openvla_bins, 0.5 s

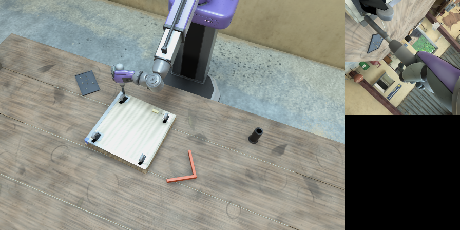R -266 -227 1200, -48 -74 47, -87 47 -14, 0, tips 35 65 102, 19 32 74, 6 29 74, -8 26 69, -19 27 70. Base. Camera 1107, 5 -53 -85

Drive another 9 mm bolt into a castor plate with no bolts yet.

128 126 126 128 128 128 1 128 128 128 128 128 128 128 128 128 128 128 128 128 128 128 128 128 128
